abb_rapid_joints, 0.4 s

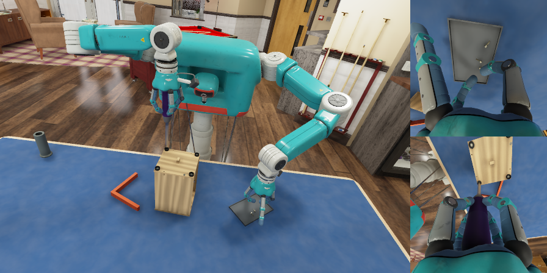R joints 96 45 -65 104 106 -98 141, 401 -101 357, -2 2 -100, 49 -87 -3, 25, tips 0 -19 123, 18 0 123, 0 19 122, -19 0 123. L joints 69 53 -88 95 -100 66 148, 456 252 52, -1 0 -100, -1 100 0, 11, tips 0 12 111, 93 0 111, 0 -12 111, -96 0 109. Torso joints 471. Base. Camera 1038 39 695, -83 -1 -55, -9 99 11
T_ROB_R: MoveAbsJ [95.7,44.8,-64.6,103.5,106.1,-97.9,141.5], vmax, fine, tool0;
T_ROB_R: g_MoveTo 25.0;
T_ROB_R: Set_thumb [0.0,-19.4,122.6];
T_ROB_R: Set_index [18.4,0.0,123.0];
T_ROB_R: Set_middle [0.0,19.0,122.2];
T_ROB_R: Set_ring [-19.1,0.0,123.2];
T_ROB_L: MoveAbsJ [68.6,52.6,-88.2,94.5,-99.7,65.6,148.3], vmax, fine, tool0;
T_ROB_L: g_MoveTo 11.4;
T_ROB_L: Set_thumb [0.0,12.4,110.9];
T_ROB_L: Set_index [93.4,0.0,111.1];
T_ROB_L: Set_middle [0.0,-12.4,111.4];
T_ROB_L: Set_ring [-96.0,0.0,108.7];
Set_torso [471.3];
Set_base [0.0,0.0,0.0];

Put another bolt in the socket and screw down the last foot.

T_ROB_R: MoveAbsJ [94.8,44.8,-65.0,104.4,105.1,-97.1,141.8], vmax, fine, tool0;
T_ROB_R: g_MoveTo 10.1;
T_ROB_R: Set_thumb [0.0,0.6,111.6];
T_ROB_R: Set_index [-9.7,-4.0,105.9];
T_ROB_R: Set_middle [-3.0,-7.0,106.2];
T_ROB_R: Set_ring [10.8,-4.0,103.2];
T_ROB_L: Set_thumb [0.0,11.9,110.9];
T_ROB_L: Set_index [96.1,0.0,108.4];
T_ROB_L: Set_middle [0.0,-12.0,111.3];
T_ROB_L: Set_ring [-96.1,0.0,108.6];
